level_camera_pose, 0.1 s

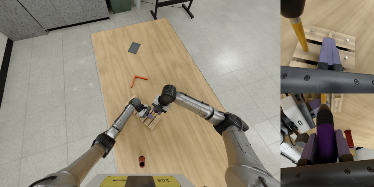R 111 643 137, -21 93 -30, 83 1 -56, 31. L 83 792 114, 73 43 -53, -59 0 -81, 0. Base. Head 0 69. Camera 1615, 0 93 37, 100 0 0
R528661284479593470583501444031 L521698279573543447441500419000 B500500500 E500500

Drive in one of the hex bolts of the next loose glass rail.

R528662284479593470583501444000 L521698278573543447441500419000
